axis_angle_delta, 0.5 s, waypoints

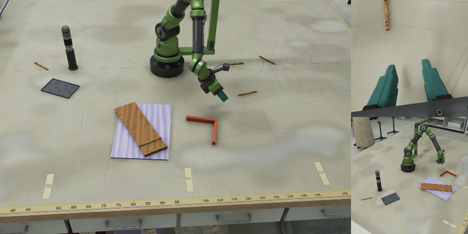R 304 218 70, -16 56 -82, 95 30 2, 40. Camera 1506 -97 1079, -73 7 -68, 8 100 2

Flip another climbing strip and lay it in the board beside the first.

position: -7.6 11.0 -2.1; rotation: 0.91 0.38 -0.15 13.4
